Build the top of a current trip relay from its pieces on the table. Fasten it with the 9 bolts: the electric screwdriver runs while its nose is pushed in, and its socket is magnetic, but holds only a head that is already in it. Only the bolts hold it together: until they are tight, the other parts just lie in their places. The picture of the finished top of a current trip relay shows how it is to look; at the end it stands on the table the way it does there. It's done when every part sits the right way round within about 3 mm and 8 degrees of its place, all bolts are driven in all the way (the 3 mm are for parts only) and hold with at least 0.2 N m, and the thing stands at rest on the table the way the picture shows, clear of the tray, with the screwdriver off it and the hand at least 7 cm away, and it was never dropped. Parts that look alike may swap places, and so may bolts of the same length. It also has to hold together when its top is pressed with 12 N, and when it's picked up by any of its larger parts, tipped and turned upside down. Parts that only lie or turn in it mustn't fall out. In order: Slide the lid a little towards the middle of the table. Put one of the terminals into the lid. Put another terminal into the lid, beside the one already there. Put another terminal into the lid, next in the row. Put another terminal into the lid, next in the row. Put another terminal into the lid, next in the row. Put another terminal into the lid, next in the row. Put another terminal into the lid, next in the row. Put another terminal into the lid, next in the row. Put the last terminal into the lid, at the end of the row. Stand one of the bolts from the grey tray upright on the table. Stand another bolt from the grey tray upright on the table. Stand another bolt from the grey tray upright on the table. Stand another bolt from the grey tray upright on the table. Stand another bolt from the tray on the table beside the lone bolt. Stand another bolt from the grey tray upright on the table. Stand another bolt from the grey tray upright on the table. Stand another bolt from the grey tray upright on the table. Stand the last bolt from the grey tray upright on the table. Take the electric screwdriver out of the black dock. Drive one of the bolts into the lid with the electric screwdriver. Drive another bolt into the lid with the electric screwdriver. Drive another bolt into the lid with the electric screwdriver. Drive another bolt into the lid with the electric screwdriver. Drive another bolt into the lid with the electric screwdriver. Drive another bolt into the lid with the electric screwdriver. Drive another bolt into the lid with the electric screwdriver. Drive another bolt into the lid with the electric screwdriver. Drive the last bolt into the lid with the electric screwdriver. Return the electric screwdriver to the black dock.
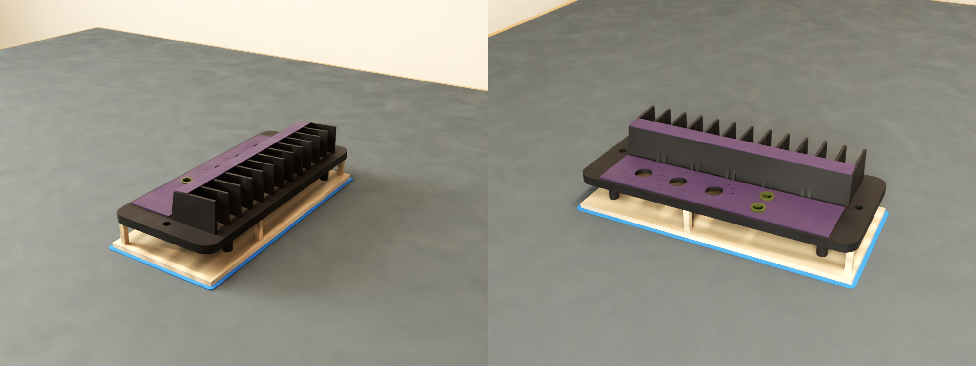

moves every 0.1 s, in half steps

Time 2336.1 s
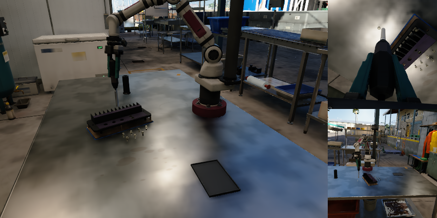C523 R437571514490598483585500448033

R490504504500522500500
R488504506500526500500
R486504507500524502500
R488506504500520502500
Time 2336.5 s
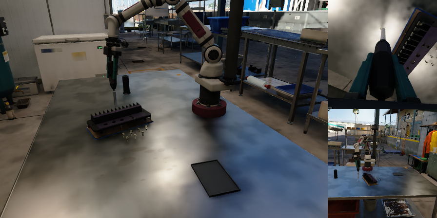C523 R434573515487598485575500434033

R492508504500514500500
R496506502500508500500
R498504502500504500500
R500502500
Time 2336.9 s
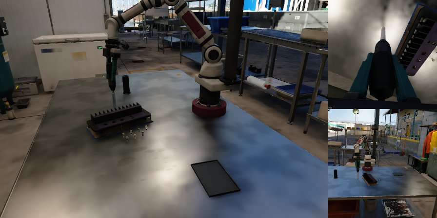C523 R433574515486598486570500428033

R500500500
hold
R500500500
hold
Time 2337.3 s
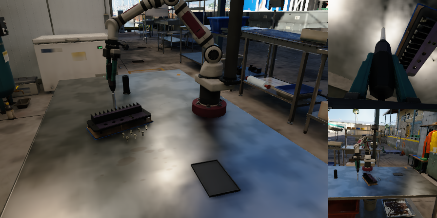C523 R433575515486598486570500428033

hold
R500498500
R500500500
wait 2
R498498500
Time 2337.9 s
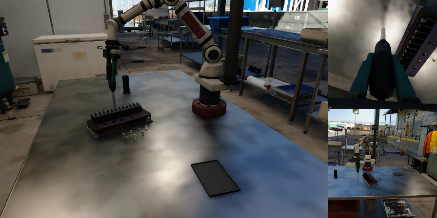C523 R433575515486598486570500428033

hold
hold
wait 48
R502498500
hold
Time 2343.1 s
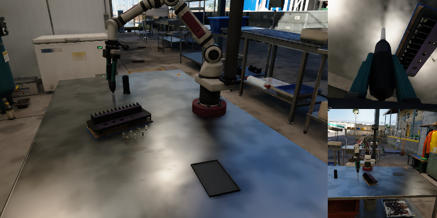C523 R433576515486598486570500428033

R502496500
hold
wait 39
R500500500
R500502500
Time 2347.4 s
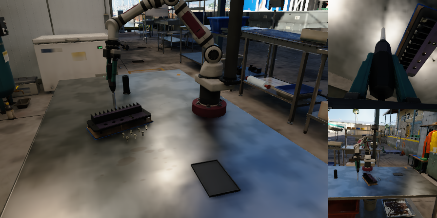C523 R433575515486598486570500428033

R500504500
R500504500
R500504500
hold
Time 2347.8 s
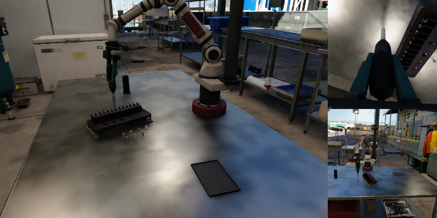C523 R433577515486598486570500428033

R502500500
hold
R500498500
hold
hold
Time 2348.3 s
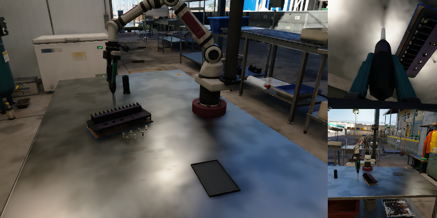C523 R433577515486598486570500428033

hold
hold
hold
hold
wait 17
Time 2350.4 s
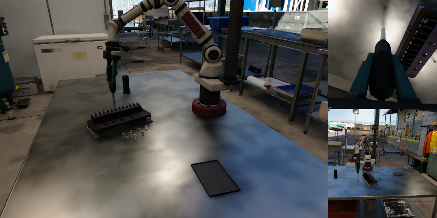C523 R433577515486598486570500428033

hold
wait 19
R500492500
R502484498
R502474498
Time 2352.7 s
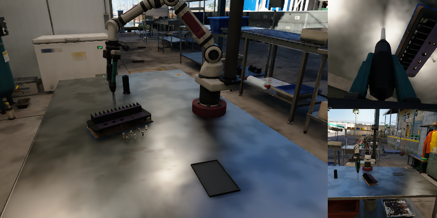C523 R434576515486598486570500428033

R504464496
R517458485
R531456475
R543456462
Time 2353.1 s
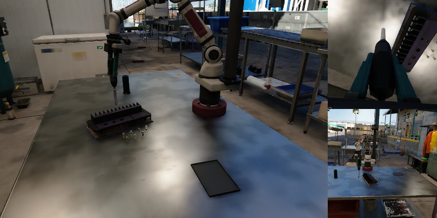C523 R437567512486598487570500428033

R550458454
R552462456
R548468460
R543476464
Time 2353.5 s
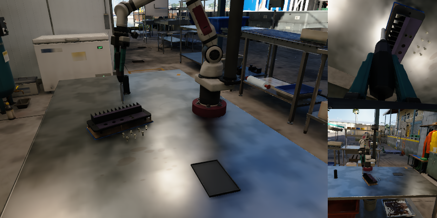C523 R448560503485598487570501428033

R535484471
R527494477
R521504483
R512510492
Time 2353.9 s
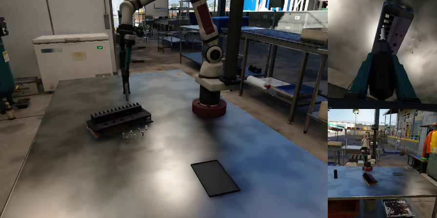C523 R454558498486598487570500428033

R504512496
R502510498
R502508500
R500506502
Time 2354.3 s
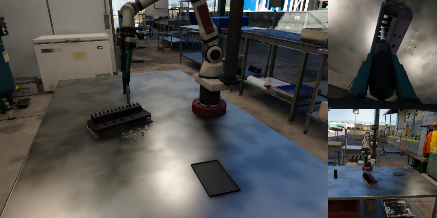C523 R454561497486598486570500428033

R500504502
R500502500
R502502500
hold
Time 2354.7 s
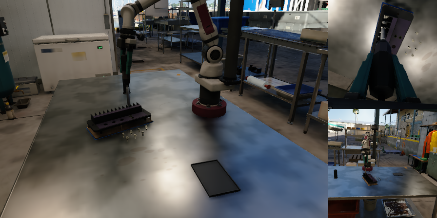C523 R454562497486598486570500428033

R500498500
hold
hold
hold
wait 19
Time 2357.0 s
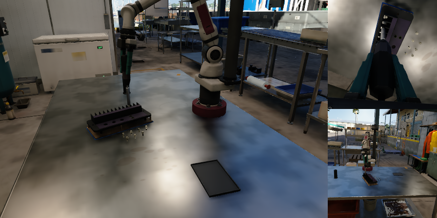C523 R454562497486598486570500428033

hold
hold
hold
hold
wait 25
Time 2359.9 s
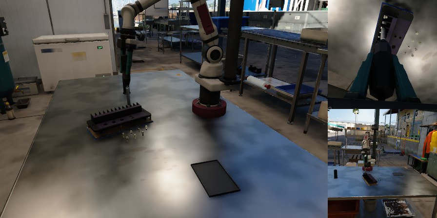C523 R454562497486598486570500428033

hold
hold
hold
hold
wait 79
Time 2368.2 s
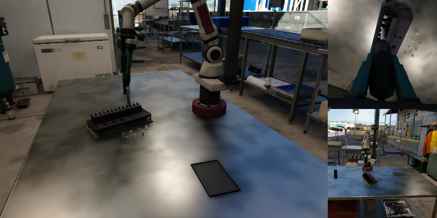C523 R454562497486598486570500428033

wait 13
R500500500
R500502500
R500506500
R500508500
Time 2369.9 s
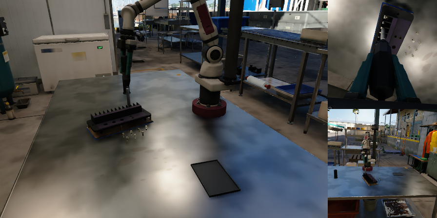C523 R454563497486598486570500428033

R500508500
R498508500
R498510500
R500508498
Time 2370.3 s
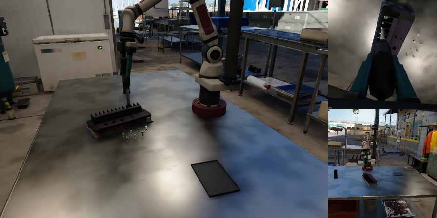C523 R454565497486598486570500428033

R502504498
R502502500
R500502502
R500504500
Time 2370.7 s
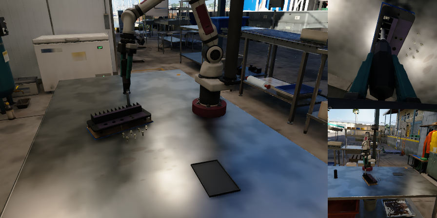C523 R454567497486598486570500428033

R500504500
R500502500
R500502500
R500502500
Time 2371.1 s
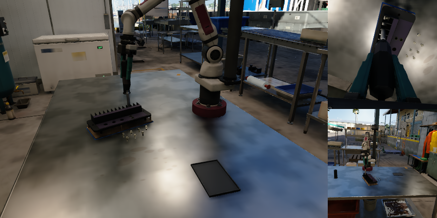C523 R454568497486598486570500428033

R500502500
hold
hold
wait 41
R500500500
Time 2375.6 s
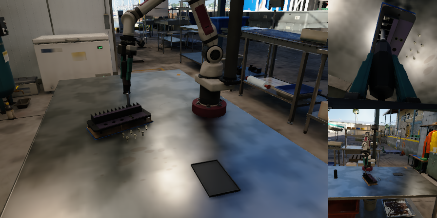C523 R454569497486598486570500428033

R502502500
R502504500
R500506500
R500508500
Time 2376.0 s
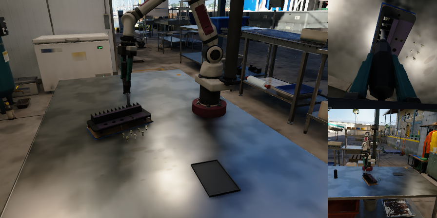C523 R454569497486598487570500428033

R500508500
hold
R500506502
hold
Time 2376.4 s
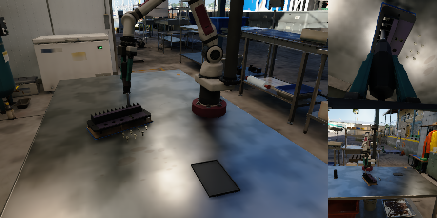C523 R454570497486598486570500428033

R500508500
hold
hold
hold
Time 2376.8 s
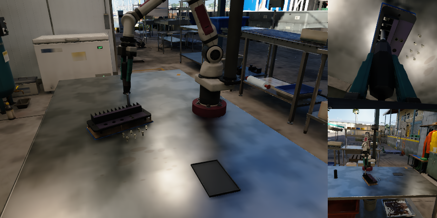C523 R454570497486598486570500428033

hold
hold
R500506500
R502508500
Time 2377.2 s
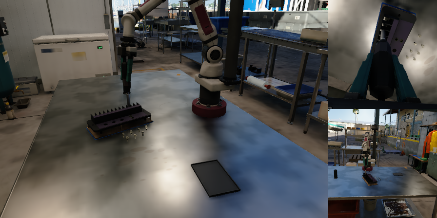C523 R454570497486598486570500428033

hold
hold
R500506500
hold
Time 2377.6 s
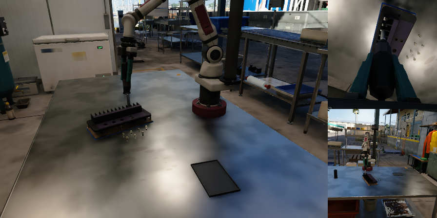C523 R454571497486598486570500428033

hold
R500506500
R500508500
hold
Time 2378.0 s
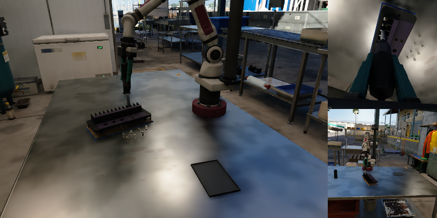C523 R454571497486598486570500428033

hold
hold
hold
R500508502
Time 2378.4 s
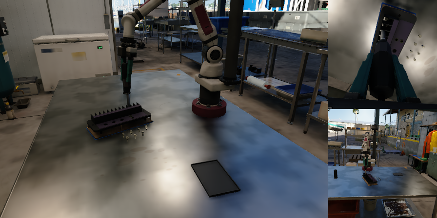C523 R454571497486598486570500428033

hold
hold
hold
R500508500
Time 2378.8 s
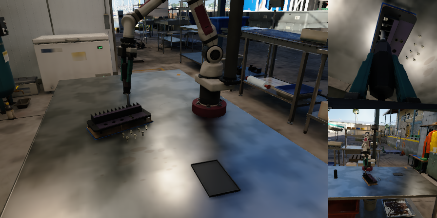C523 R454571497486598486570500429033

hold
hold
hold
hold
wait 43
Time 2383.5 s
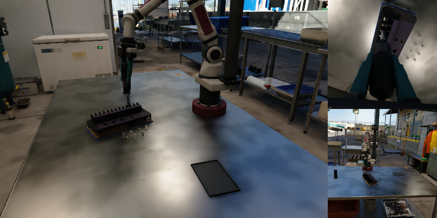C523 R454571497486598486570500428033

hold
hold
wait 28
R500506500
R500504500
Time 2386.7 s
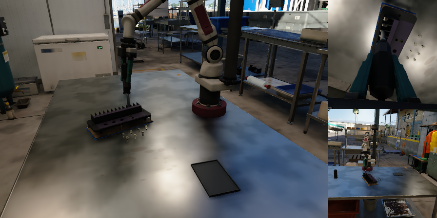C523 R454571497486598486570500428033

R500500500
R500492500
R500482500
R500466502
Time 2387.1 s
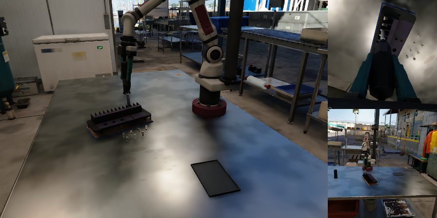C523 R454569497486598486570500428033

R500452502
R503456486500508500500
R507470464500518500500
R512488444500528500500
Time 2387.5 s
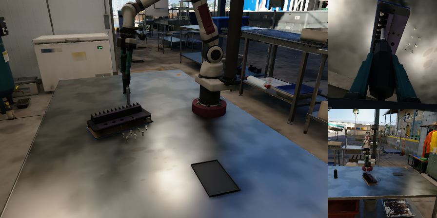C523 R455561492485598488563501422032

R513504431498534500500
R515512429498536500500
R515514429498536500500
R514514435498532500500
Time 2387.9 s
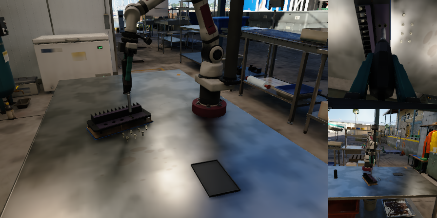C523 R458564477482598493540501408033

R512514444498526500500
R512514455498520500500
R513516465498516500500
R513516475498510498500
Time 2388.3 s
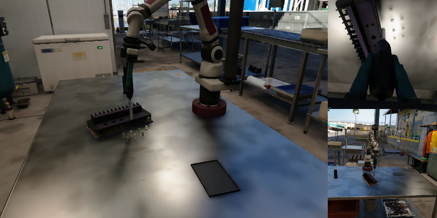C523 R461568468481598495526501404033

R513516483498506498500
R512512492
R510510496
R506504498500500500500
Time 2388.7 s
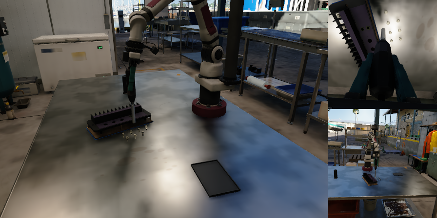C523 R463571467481598495525500403033

hold
hold
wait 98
R500498500500498500500
R502500498500494500500
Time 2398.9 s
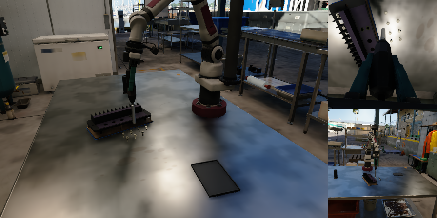C523 R463571467481598495526500403033

R506500496500486500500
R510502496500480500500
R514502493500472500500
R516502491500468500500
